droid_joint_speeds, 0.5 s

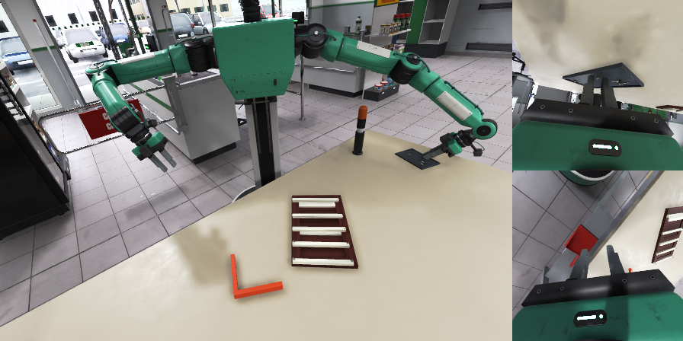R joints 79 77 -94 112 -76 63 -152, 483 -356 190, 0 41 -91, 0 91 41, 33. L joints 34 69 -65 38 117 -101 18, 326 703 21, -37 -61 -70, 86 -51 -1, 13. Torso joints 691. Base. Camera 1260 6 643, -84 -5 -55, 1 99 -11

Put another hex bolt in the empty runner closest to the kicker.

[0.00, 0.00, 0.00, 0.00, 0.00, 0.00, 0.00, 0.70, 0.00, -0.01, 0.00, -0.02, -0.01, 0.00, -0.01, 0.88, 0.000, 0.000, 0.000, 0.000]
